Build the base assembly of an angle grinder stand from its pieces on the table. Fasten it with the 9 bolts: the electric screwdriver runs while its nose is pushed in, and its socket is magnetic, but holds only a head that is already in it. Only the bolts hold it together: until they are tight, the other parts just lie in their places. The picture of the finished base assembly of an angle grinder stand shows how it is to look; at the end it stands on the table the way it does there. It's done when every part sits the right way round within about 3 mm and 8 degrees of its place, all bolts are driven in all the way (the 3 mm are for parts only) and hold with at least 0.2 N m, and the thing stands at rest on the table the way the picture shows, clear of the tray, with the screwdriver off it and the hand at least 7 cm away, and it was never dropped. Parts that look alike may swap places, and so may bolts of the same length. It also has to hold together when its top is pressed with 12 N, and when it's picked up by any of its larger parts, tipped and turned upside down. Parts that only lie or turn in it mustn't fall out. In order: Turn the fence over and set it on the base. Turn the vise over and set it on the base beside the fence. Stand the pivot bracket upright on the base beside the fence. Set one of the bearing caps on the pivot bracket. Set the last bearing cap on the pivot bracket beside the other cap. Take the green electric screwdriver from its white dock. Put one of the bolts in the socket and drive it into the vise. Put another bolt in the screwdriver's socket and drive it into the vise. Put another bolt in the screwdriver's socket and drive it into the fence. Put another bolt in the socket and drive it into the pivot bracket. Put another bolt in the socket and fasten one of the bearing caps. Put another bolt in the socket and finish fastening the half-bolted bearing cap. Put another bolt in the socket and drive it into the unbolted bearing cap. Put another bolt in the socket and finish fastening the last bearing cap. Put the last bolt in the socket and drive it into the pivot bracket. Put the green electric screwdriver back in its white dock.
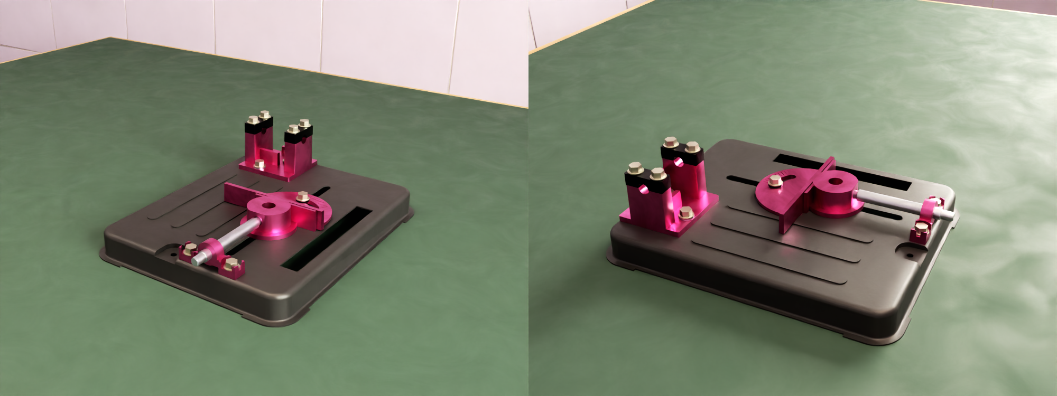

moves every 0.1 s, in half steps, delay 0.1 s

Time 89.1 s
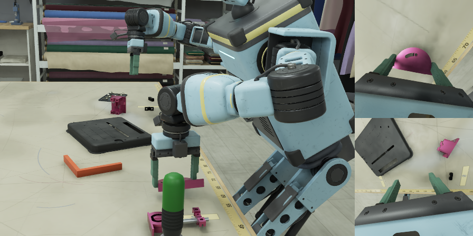C516 R461578657498597476475522594071e514544723 L503616497501600503594498533090e558544444

R524482417465488505500 L485478548527464498500
R526484419465490507487 L485478548527464496500
R524484421464490509500 L485476546527462494500
R521482422464490509488 L485474546527462492500e496494501
R522482420464490509500 L485476546527464492500
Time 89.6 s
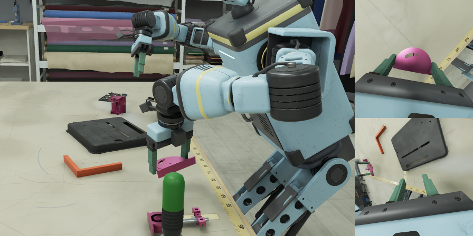C516 R467573634496584446463549579045e515546724 L499609509499596526577484562090e557544444

R522484416464492511490 L485476548528466490500
R522484416464492511500 L485476548528466486500
R522484418464492511497 L485476548528466486500
R522482420464494511500 L485474548529466484500
R519480424464494511500 L485470548527468482500
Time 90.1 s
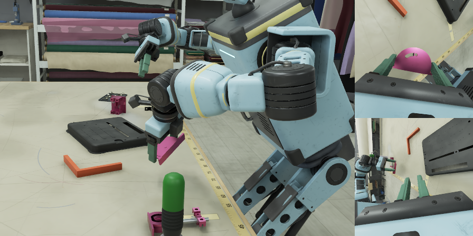C516 R473569612495561421452568556019e513549722 L494602522496587550550458576090e555544445

R517478424464494513500e472522482 L485470546527470480500
R517480422466494513500 L486472544529470480500e488498502
R518482428468496512500 L486470544529472478500
R517484438470496512500 L481468546530472476500
R513490455478498509500 L483472546528474474500
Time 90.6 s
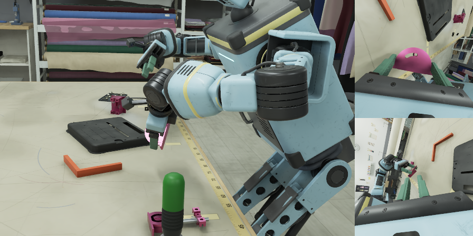C516 R478564591494533406442576530019e504557716 L490594535494571570517432571090e551544446

R509494469485500504500 L486472544528476474500
R504496484492500503500 L486470544528478474500
R503500494 L486472544530478472500
L485470546531480470500
L486468544531482468500
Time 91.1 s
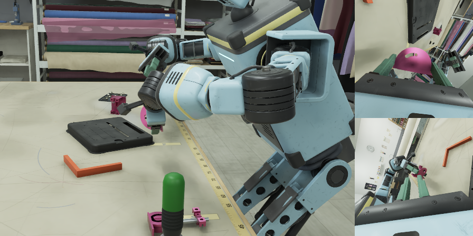C516 R481562584494520402438576520019e501561712 L486586547493552585483415550090e546547448

L488468543529484468500
L488468543529484468500
L486468542529486468500
L486468542531490468500
L486470542531492466500
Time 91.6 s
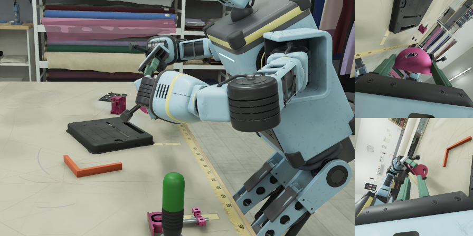C516 R481562584494520402438576520019e501561712 L482578559491529595450416521090e539552451

L486472540529492466500
L488474539527494468500
L491476535524496471500
L492482527519498479500
L495488518514498486500
